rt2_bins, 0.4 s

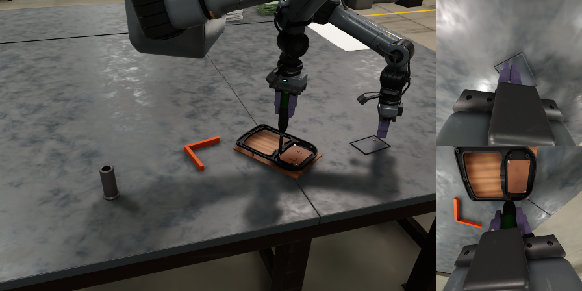R 288 46 193, 0 0 -100, 96 -27 0, 31. L 617 255 38, 6 1 -100, 0 -100 -1, 5. Base. Camera 343 -992 758, -20 80 -56, 97 24 0

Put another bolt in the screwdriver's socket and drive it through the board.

0 128 128 122 128 128 128 255 128 128 128 128 128 128 234 128 128 128
